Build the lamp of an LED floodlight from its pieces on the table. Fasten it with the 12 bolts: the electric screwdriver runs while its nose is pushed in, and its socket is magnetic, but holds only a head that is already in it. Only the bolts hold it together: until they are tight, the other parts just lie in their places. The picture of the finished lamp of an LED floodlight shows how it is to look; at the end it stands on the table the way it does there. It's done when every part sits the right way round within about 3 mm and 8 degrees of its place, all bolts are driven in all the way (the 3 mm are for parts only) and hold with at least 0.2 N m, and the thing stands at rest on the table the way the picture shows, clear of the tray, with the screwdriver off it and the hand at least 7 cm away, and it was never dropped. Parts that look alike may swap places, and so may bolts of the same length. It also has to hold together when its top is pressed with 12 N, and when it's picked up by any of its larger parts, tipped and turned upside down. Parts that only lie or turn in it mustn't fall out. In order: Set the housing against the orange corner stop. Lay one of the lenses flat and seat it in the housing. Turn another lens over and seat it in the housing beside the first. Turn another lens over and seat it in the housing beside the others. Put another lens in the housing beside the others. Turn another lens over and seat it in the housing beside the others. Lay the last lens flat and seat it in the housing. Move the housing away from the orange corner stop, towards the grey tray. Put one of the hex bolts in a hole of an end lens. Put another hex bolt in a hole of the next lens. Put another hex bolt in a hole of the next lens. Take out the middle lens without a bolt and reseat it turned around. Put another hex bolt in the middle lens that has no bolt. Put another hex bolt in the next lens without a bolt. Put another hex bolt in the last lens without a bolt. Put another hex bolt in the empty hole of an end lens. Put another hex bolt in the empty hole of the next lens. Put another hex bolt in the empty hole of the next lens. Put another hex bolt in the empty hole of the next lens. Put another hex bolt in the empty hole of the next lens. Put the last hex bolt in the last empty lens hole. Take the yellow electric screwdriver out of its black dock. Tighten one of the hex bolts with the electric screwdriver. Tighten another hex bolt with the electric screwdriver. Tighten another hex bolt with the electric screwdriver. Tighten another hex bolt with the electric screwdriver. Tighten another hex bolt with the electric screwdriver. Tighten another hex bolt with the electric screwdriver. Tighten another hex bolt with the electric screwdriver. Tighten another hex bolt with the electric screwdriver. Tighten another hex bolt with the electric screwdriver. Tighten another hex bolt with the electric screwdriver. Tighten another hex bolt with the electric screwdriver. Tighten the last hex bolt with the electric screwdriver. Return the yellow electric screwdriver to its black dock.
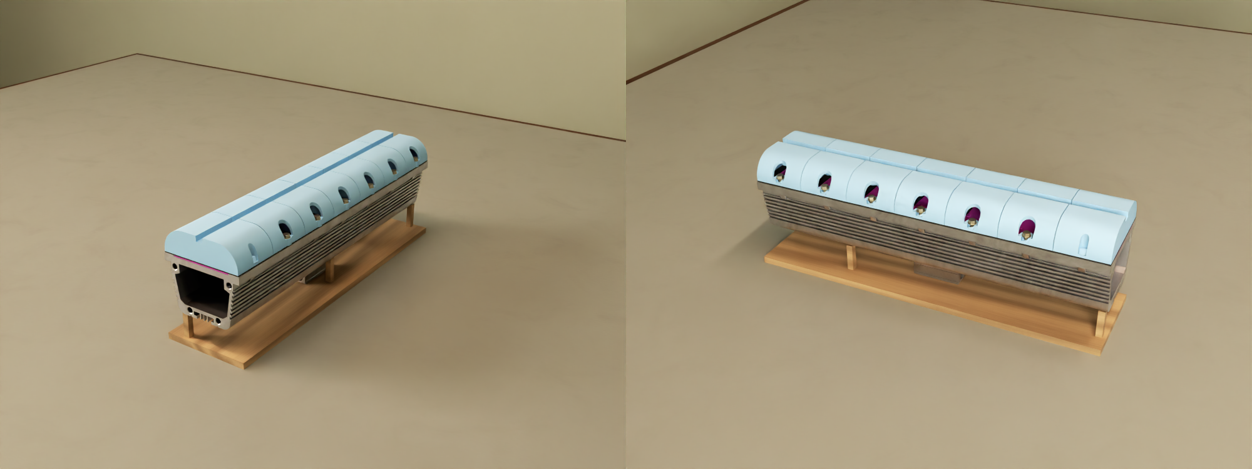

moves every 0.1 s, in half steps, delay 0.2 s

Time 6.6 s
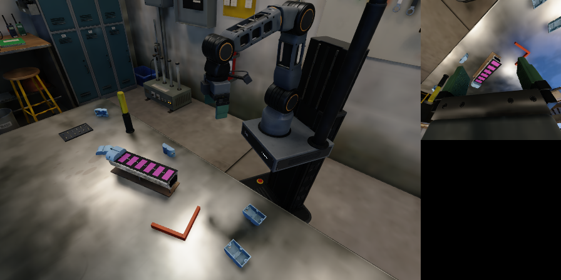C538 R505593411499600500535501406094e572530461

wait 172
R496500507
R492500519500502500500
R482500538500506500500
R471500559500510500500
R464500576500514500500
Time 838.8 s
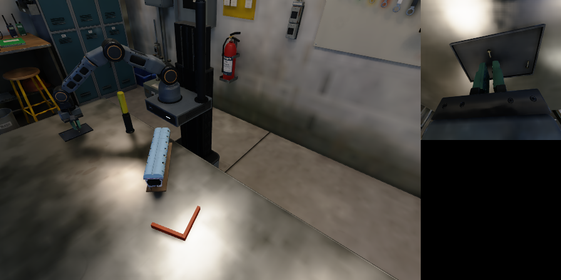C538 R318674495501600499432500427011e379579531

R509502489524500525500
R509500489522500524500
R507500490520500520500
R506500492515500517500
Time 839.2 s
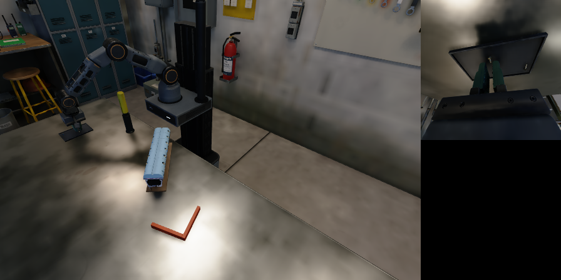C538 R320674492483597516432500427011e384577526

R503504495509500511500
R501508498
R500510500502500501500
R500510500
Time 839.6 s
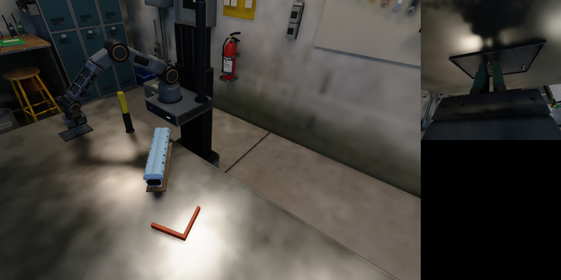C538 R321675491474594523432500427011e386578523

hold
R500502500
R500502500500500500489
hold
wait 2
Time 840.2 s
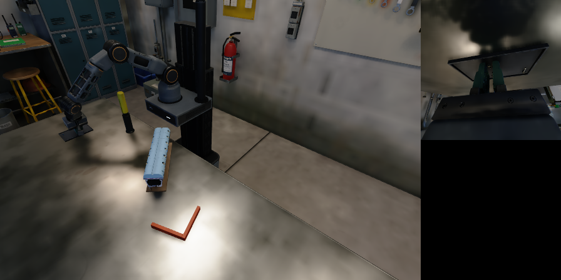C538 R321676491474594524432500427011e386578522

hold
hold
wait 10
R503494499
R506484499498498499500
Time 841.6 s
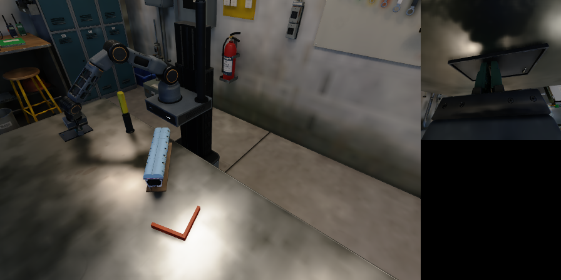C538 R321676491474594524432500427006e386578522

R523478491494494494500
R545480479490490486500
R566482469484486480500
R580482462479484477500
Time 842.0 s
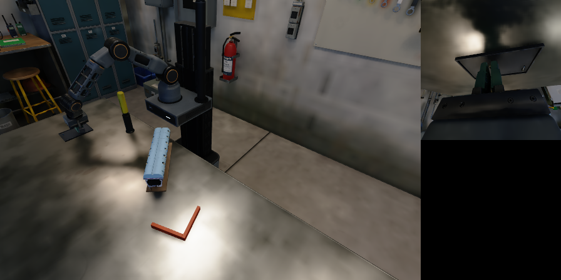C538 R326673489478596519435500424006e389574524

R587480459481482475500
R589480460482482473500
R589482460483482472500
R589482461483482472500
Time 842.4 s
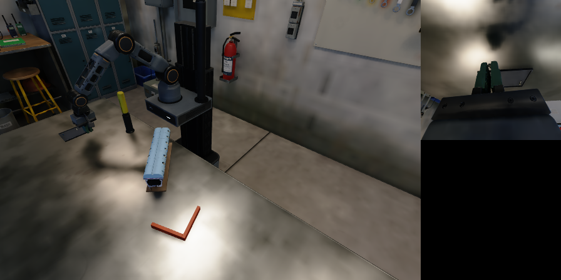C538 R345668480494600503446499416006e396566525

R590482459484482470500
R590482462484480470500
R589482460485480468500
R589480460487482470500
